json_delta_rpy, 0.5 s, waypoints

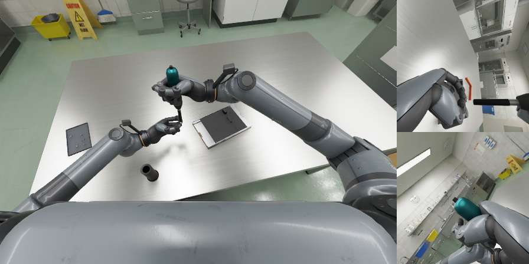R 387 109 319, -67 74 2, 74 67 0, 0, tips 38 58 105, 24 37 69, 6 36 69, -12 33 64. L 430 61 129, -7 -97 23, -86 18 48, 0, tips 18 -41 107, 24 -53 109, 6 -45 66, -13 -42 58. Base. Head 0 60. Camera 117 0 611, 50 0 -87, 0 -100 0

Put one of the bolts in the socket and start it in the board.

{"right": {"position": {"x": -1.3, "y": 1.3, "z": 0.0}, "rotation": {"roll": -0.5, "pitch": -0.5, "yaw": 0.5}, "thumb": {"thumb_x": -1.0, "thumb_y": 3.2, "thumb_z": -1.3}, "index": {"index_x": 1.0, "index_y": 9.8, "index_z": -12.1}, "middle": {"middle_x": 0.0, "middle_y": 7.8, "middle_z": -9.7}, "ring": {"ring_x": -1.0, "ring_y": 8.7, "ring_z": -11.9}}, "left": {"position": {"x": -0.1, "y": -2.8, "z": 2.5}, "rotation": {"roll": -0.3, "pitch": 0.0, "yaw": 0.0}, "thumb": {"thumb_x": 1.7, "thumb_y": -2.9, "thumb_z": -1.1}, "index": {"index_x": 0.0, "index_y": 2.6, "index_z": -1.5}, "middle": {"middle_x": 0.0, "middle_y": 0.0, "middle_z": 0.1}, "ring": {"ring_x": 0.2, "ring_y": 0.2, "ring_z": -0.3}}, "head": {"pan": -0.1, "tilt": 0.0}}
